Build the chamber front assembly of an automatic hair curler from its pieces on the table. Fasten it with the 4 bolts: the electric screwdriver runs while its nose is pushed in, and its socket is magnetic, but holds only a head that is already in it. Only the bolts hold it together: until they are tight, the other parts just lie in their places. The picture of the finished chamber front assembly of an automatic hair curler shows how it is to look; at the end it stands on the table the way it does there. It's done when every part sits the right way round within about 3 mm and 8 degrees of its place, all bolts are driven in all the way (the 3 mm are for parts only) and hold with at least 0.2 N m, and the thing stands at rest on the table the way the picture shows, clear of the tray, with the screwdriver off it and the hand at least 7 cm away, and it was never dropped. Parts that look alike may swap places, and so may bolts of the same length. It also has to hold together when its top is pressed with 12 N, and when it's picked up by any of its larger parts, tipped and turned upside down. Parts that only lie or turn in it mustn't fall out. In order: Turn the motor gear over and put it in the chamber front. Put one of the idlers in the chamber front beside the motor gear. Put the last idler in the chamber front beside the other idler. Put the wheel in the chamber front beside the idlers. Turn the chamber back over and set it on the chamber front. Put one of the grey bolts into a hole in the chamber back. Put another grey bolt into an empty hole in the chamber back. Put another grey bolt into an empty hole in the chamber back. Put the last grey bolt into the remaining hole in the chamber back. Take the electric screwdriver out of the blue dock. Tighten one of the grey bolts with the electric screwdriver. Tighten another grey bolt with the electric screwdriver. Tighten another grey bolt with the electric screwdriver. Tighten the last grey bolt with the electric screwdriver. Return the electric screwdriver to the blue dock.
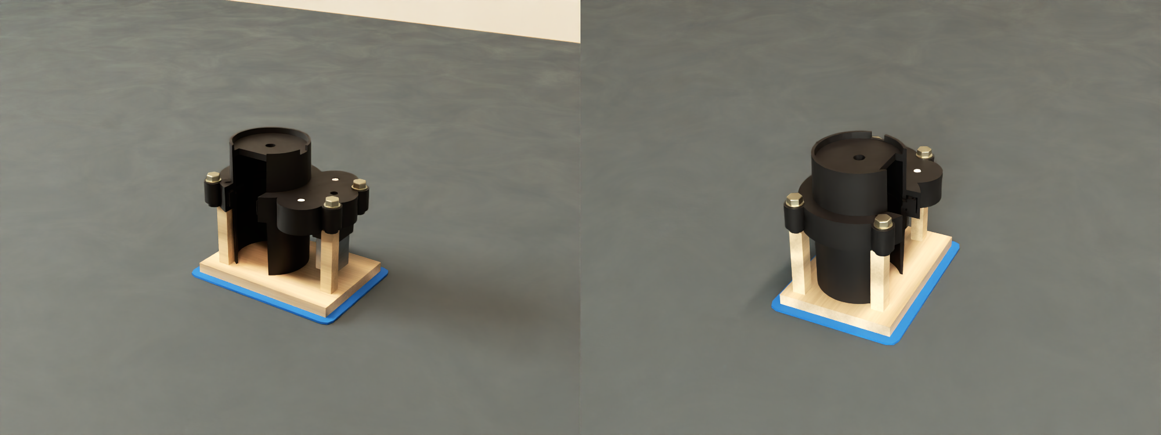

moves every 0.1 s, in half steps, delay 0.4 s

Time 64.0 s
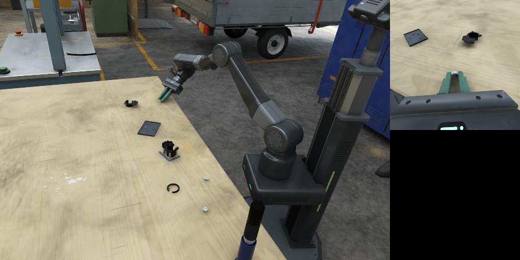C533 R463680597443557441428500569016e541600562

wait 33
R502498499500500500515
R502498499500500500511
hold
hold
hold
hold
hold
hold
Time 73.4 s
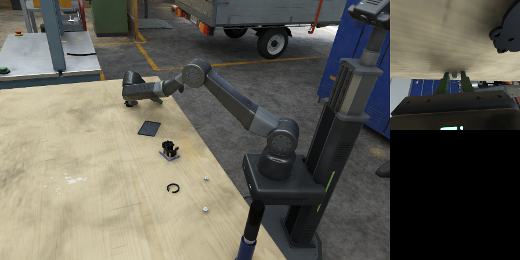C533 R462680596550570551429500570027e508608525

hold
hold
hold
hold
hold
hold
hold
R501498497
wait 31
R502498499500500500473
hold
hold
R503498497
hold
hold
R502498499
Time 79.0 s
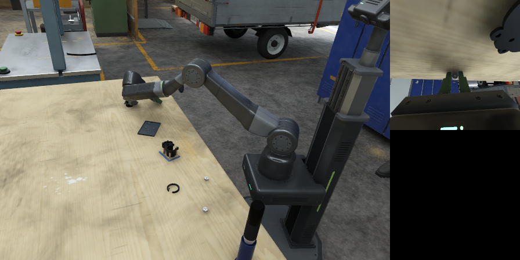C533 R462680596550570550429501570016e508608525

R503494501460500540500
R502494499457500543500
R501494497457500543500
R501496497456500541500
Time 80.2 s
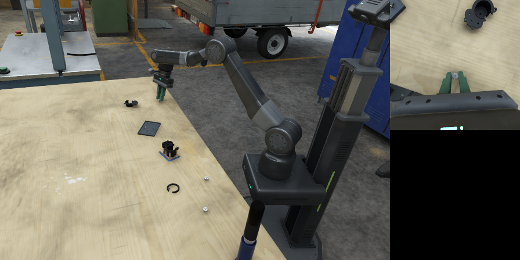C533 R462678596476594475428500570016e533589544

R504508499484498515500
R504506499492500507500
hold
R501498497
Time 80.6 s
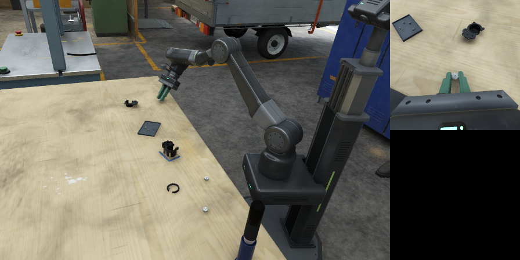C533 R462678596453574452428500570016e539594555

hold
hold
hold
hold
hold
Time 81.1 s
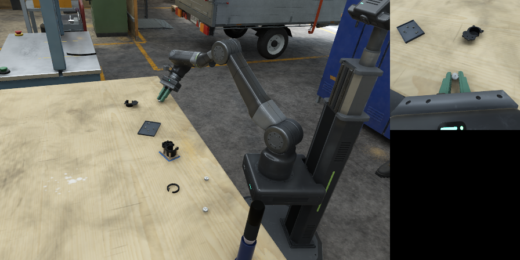C533 R463679596451571449428500570016e539595557

hold
R501500497499500498500
R501502497
R499504498
hold
R501502497
R503502497
R501502497
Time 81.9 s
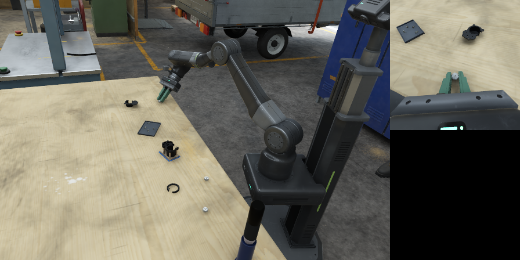C533 R462680596451571449428501570016e539596557

R501504497
R502498499
hold
R501498497
R501498497
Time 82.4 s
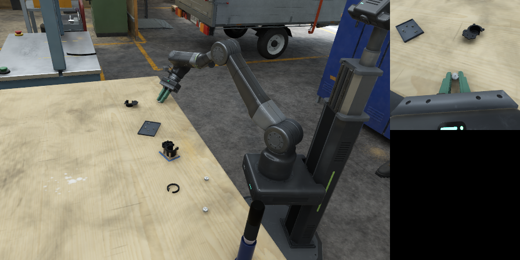C533 R462680596451571449428501570016e539596557

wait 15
R501498497501500502515
R501498497501500502510
hold
hold
hold
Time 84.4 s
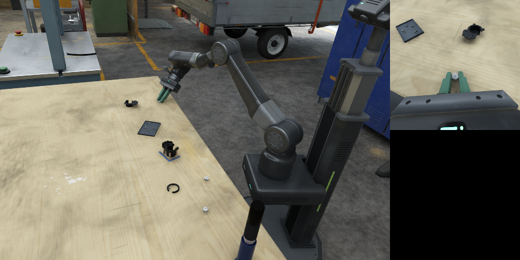C533 R462680596451571449428501570016e539596557

hold
hold
hold
hold
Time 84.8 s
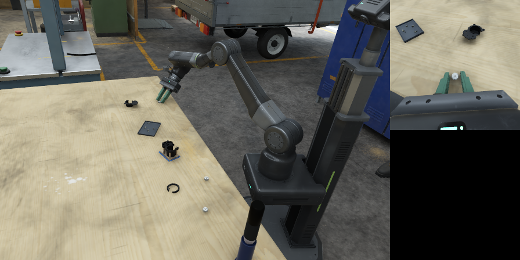C533 R462680596451571449428500570026e539596557

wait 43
R502490499501500497504
R502476499503500497500
R501470497513502488500
R503478497526506474500
R501492497538508461500
R502502499544510454500
R502508499543510452500
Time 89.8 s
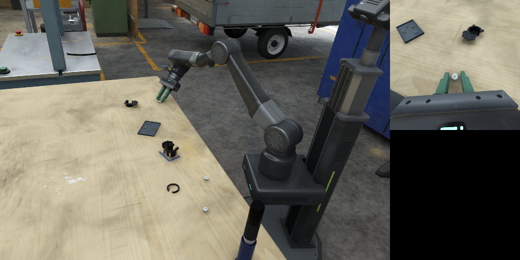C533 R462678596453573451428501570030e539593554

R503508501540508456500
R503512501534508462500
R502512499524506473500
R502512499514502486500
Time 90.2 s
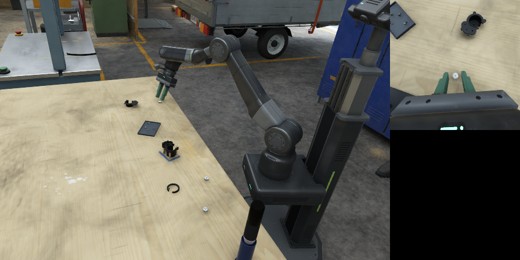C533 R462677596476594477433501574030e533588542

R503512501
R503510501
hold
hold
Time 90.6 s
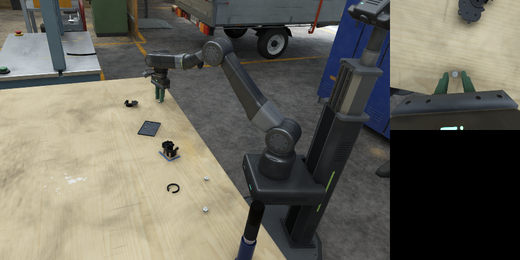C533 R462679596499600498437501578030e527590537

hold
hold
hold
hold
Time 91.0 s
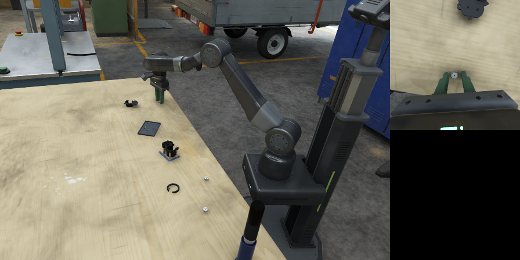C533 R463681597500600500437500578030e526591537

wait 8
R503498497499502498500
hold
hold
hold
hold
hold
hold
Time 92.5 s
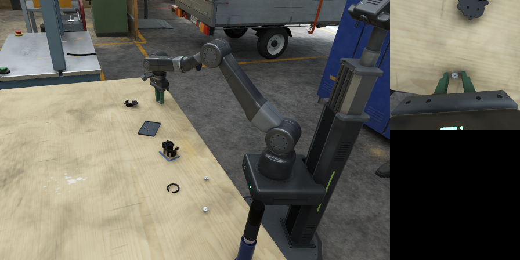C533 R463681596501600499438501578030e526591537

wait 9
R501498497501500502500
R499498498
hold
hold
hold
hold
hold
hold
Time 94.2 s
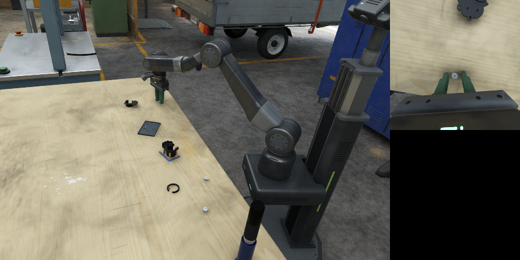C533 R462681596500600500438501578030e526591537

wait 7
R504498499
R506498500
R506498500503498501500
hold
R503498497500500500500
hold
R502498499
hold
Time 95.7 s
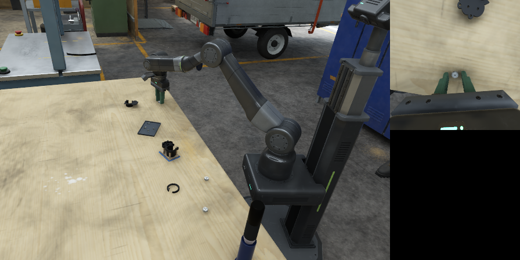C533 R463681597500600500437500578030e527590537

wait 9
R502498499500500500497
hold
hold
hold
hold
R501498497500500500497
hold
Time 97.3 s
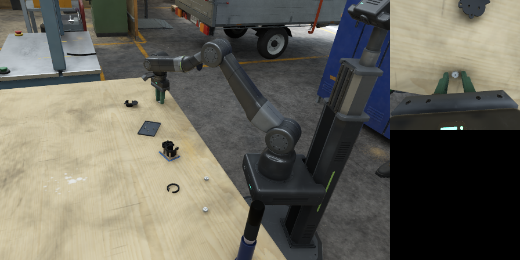C533 R463681597500600500437500578030e527590537

R501498497500500500497
hold
R502498499500500500497
hold
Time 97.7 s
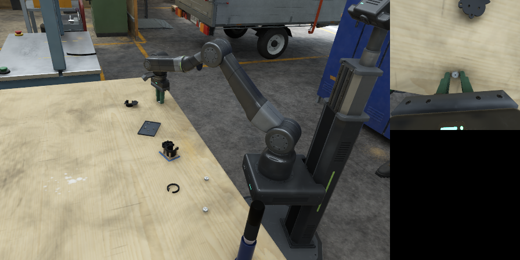C533 R463681596500600500437500578024e527590537

R502498499500500500497
hold
hold
hold
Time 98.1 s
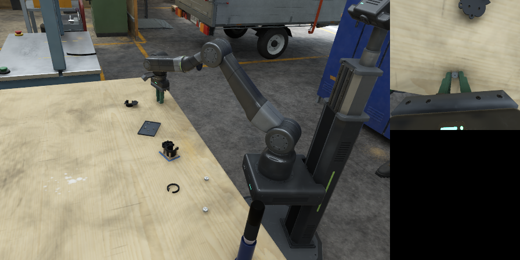C533 R463681596500600500437500578018e527591537

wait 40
R503496497501500502491
R504486494501500502491
R504470488500500500491
R507466465
R512470439500502500500
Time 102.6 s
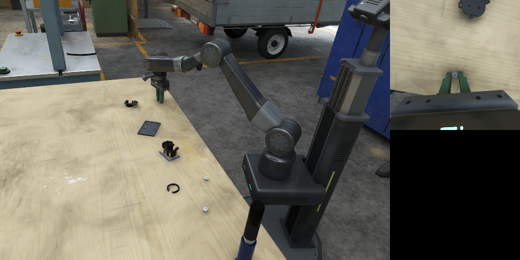C533 R463681596500600500437500578017e527590537

R515476419500504500500
R514482406500504500500
R516486401500504500500
R517486403500504500500
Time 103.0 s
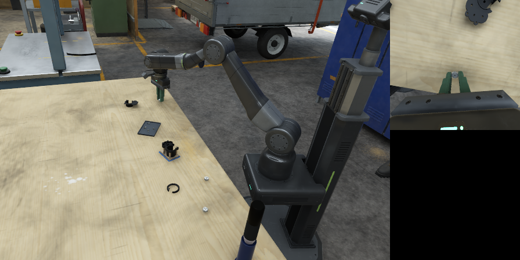C533 R465675589500600500438500578016e530584531

R516484405500504500500
R516486407499504498500
R516486407497504499500
R515484403498504501500
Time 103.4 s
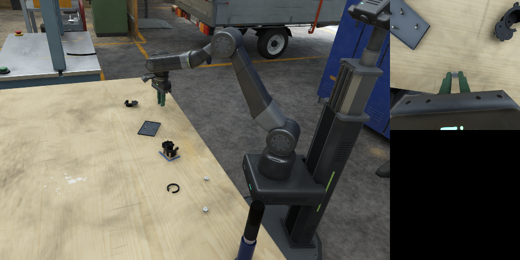C533 R468672568500600501440499580016e536573519

R517484403500504500500
R517486403500504500500
R517488404
R517488404498504501500
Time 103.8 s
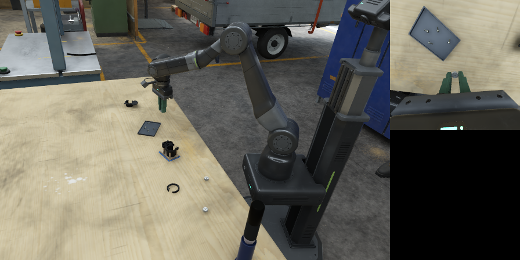C533 R471669547500600500443500582016e543566508

R518488406
R516488407499504498500
R514488406499504498500
R514488406500504500500
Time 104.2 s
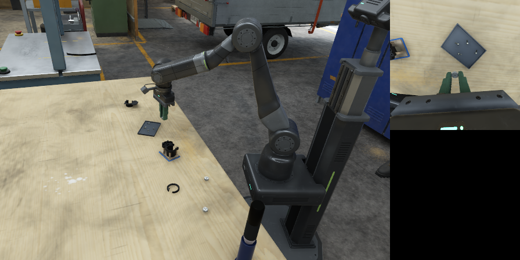C533 R475667526500600500445500584016e550561498

R515488410498504501500
R518490415498504501500
R516498433
R511508452
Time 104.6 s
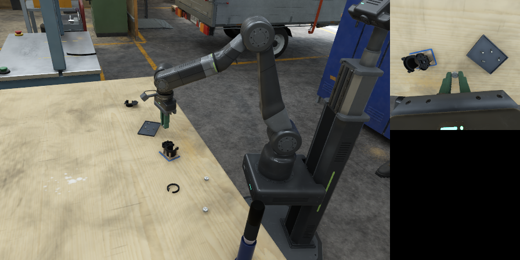C533 R478665505501600501448500585016e556558490

R504516473
R502522488500502500500
R503516497
R502506499
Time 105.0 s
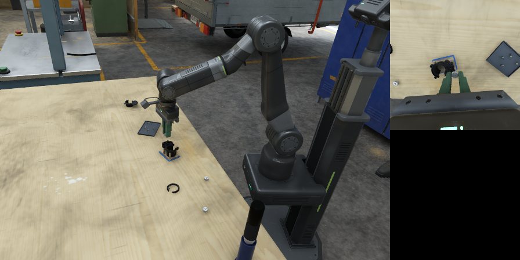C533 R481664490500600500449500586016e559557485

hold
hold
hold
hold
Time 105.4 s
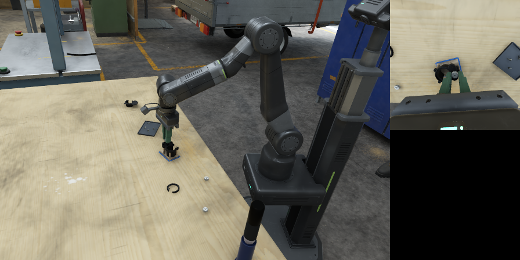C533 R481668488500600500450500587016e558557484

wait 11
R501500502
R501502504
R501506504498500501500
R501506504
R501504502
R502502499
R502502499
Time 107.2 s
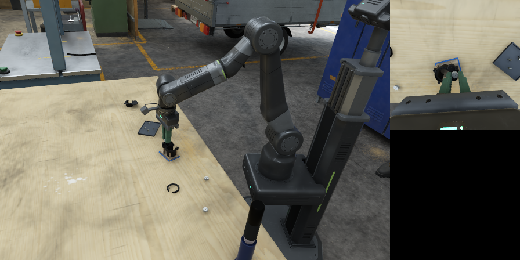C533 R481668489500600500450500587016e557558484

R503502501
R503502501
R502504499
hold
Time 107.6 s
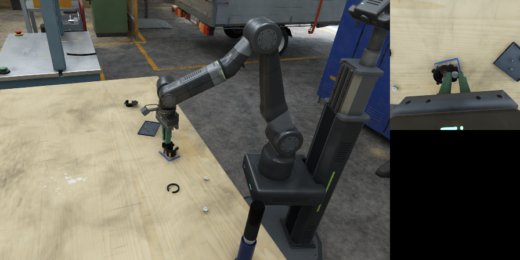C533 R481670489500600500450500587016e556558484

R502502499
R502502499
R502504499
R502504499
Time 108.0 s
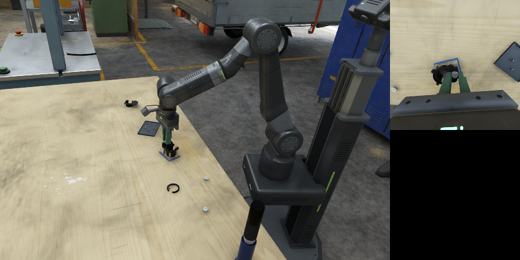C533 R481671489500600500450500587016e556558484

R502498499
hold
hold
hold
hold
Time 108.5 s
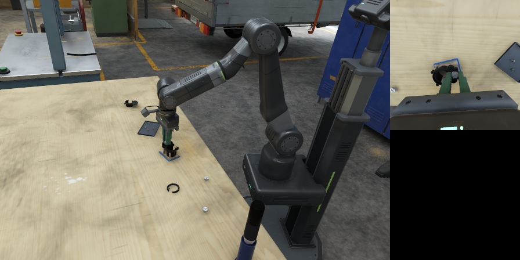C533 R481671489500600500450500587016e556558484

hold
hold
R502500499500500500515
R502500499500500500507
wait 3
R501490502
R502478499500502500497
R502472499
R502472499
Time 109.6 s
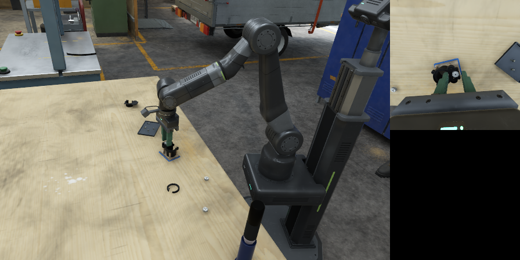C533 R481671489500600500450500587024e556558484

R501480502
hold
hold
R502498499500500500505
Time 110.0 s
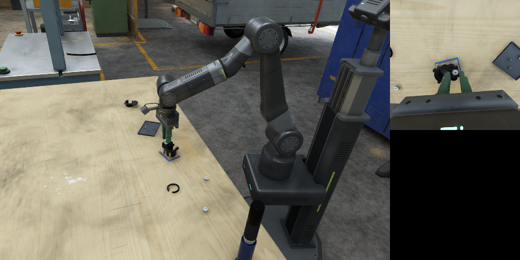C533 R481667489500600500451500587021e558557484

hold
hold
hold
R502500499500500500497
hold
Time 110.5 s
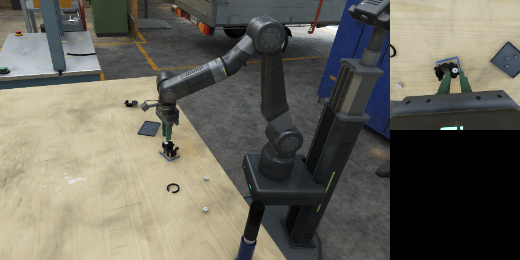C533 R481665489500600500451500587021e559557485

hold
R503498501500500500507
hold
hold
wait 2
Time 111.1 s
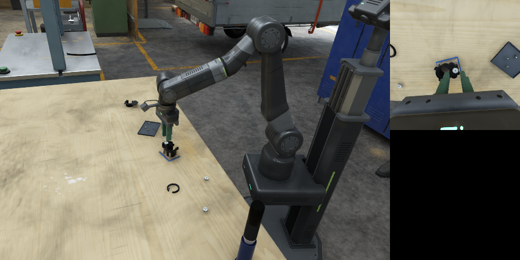C533 R481665489500600500451500587023e559557485

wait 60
R509500494500496500507
R520500481500488500500
R538500465500480500500
R551502451500472500500
R561506443500468500500
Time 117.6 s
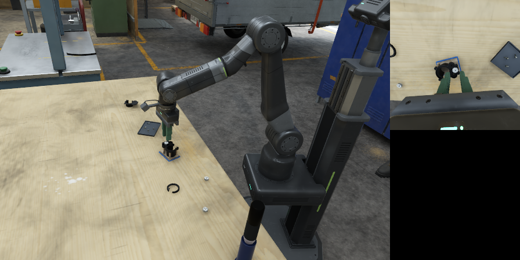C533 R481665488501600500450500586023e559557484

R567512441500468500500
R569518442498468501500
R572522443497468499500
R571524446499472498500
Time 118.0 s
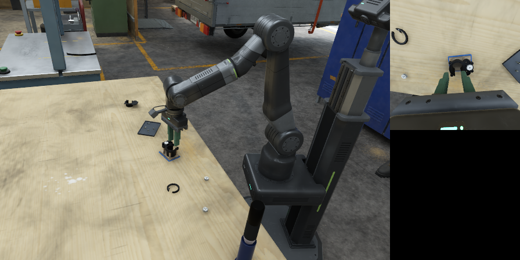C533 R492666478500600501434500575030e567554482

R563522449500474500500
R552520457500478500500
R538514472497484499500
R524508484497490499500
